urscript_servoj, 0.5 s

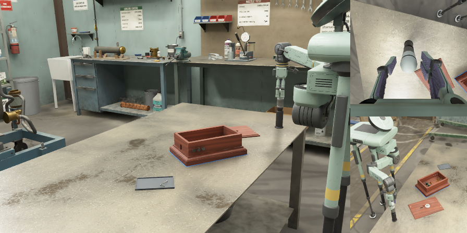R joints 98 106 -82 67 -78 103 141, 509 -538 961, 0 0 -100, -20 98 0, 60. Torso joints 594. Base. Camera -55 1309 1359, 55 -79 -27, -82 -57 -3
servoj([1.7035, 1.8541, -1.4325, 1.1780, -1.3541, 1.7995, 2.4560])
rq_move(128)
set_torso([0.594])
set_base([0.000, 0.000, 0.0000])

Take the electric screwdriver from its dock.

servoj([1.7314, 1.7888, -1.4739, 1.2551, -1.3886, 1.7265, 2.4845])
